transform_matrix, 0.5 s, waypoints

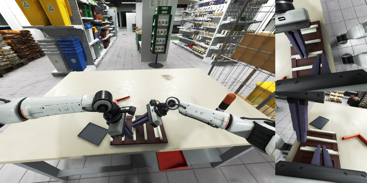R 471 -7 38, 3 75 -66, 100 -3 1, 8. L 393 16 64, 0 -31 -95, -100 5 -2, 6. Base. Head -4 38. Camera 155 -6 532, 79 -5 -61, -7 -100 0
right matrix: 0.014 1.000 0.026 0.471 0.657 -0.029 0.754 -0.007 0.754 0.007 -0.657 0.038; gripper: 0.008
left matrix: -0.055 -0.998 0.003 0.393 -0.948 0.051 -0.313 0.016 0.313 -0.020 -0.950 0.064; gripper: 0.006
base: 0.000 0.000 0.000
head: -0.068 0.662

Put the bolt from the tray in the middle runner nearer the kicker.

right matrix: 0.016 1.000 0.021 0.470 0.669 -0.026 0.743 -0.008 0.743 0.002 -0.669 0.030; gripper: 0.009
left matrix: -0.028 -0.999 -0.016 0.390 -0.924 0.032 -0.382 0.003 0.382 0.004 -0.924 0.049; gripper: 0.000
